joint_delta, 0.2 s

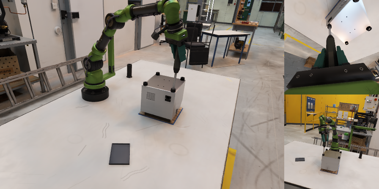R joints 9 31 -3 48 -122 -113 151, 519 -21 347, 19 30 -93, -84 54 0, 33. Camera 752 -830 563, -40 80 -45, 88 47 5

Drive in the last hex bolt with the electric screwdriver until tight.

R498502498503496504497467
